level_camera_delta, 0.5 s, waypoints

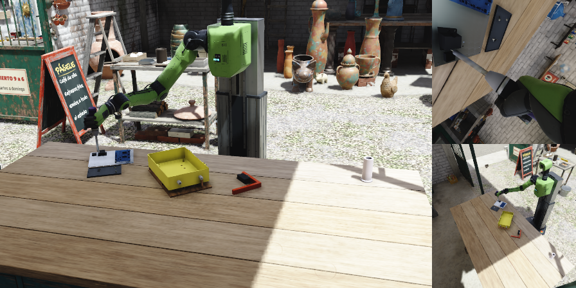R -651 647 1958, -98 14 -13, 16 24 -96, 0, tips 37 65 102, 19 35 72, 5 34 71, -9 30 67. Base. Camera 1590, -1 37 93, 100 3 0

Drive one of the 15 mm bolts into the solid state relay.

R502504500500500500500t497506496i501508483m500510484r498513484 B500500499
